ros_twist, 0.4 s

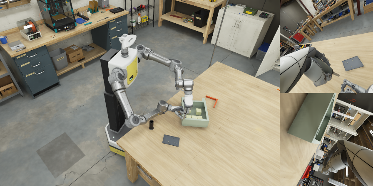R 703 -125 179, 84 -47 -26, 50 86 5, 0, tips 19 45 122, 20 57 123, 7 48 69, -11 46 61. L 701 -166 321, 1 8 -100, -43 90 7, 21, tips 16 -31 133, 27 -68 134, 7 -69 134, -11 -46 61. Base. Camera 844 -1337 1554, -32 66 -68, 91 42 -1

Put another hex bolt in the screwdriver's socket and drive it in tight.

right_twist: {linear: {x: 0.000, y: 0.000, z: 0.000}, angular: {x: 0.00, y: 0.00, z: 0.00}}
right_gripper: {position: 0.000}
right_thumb: {thumb_x: 0.000, thumb_y: 0.000, thumb_z: 0.000}
right_index: {index_x: 0.000, index_y: 0.000, index_z: 0.000}
right_middle: {middle_x: 0.000, middle_y: 0.000, middle_z: 0.000}
right_ring: {ring_x: 0.000, ring_y: 0.000, ring_z: 0.000}
left_twist: {linear: {x: 0.000, y: 0.000, z: 0.000}, angular: {x: 0.00, y: 0.00, z: 0.00}}
left_gripper: {position: 0.006}
left_thumb: {thumb_x: 0.000, thumb_y: 0.000, thumb_z: 0.000}
left_index: {index_x: 0.000, index_y: 0.000, index_z: 0.000}
left_middle: {middle_x: 0.000, middle_y: 0.000, middle_z: 0.000}
left_ring: {ring_x: 0.000, ring_y: 0.000, ring_z: 0.000}
cmd_vel: {linear: {x: 0.000, y: 0.000}, angular: {z: 0.000}}
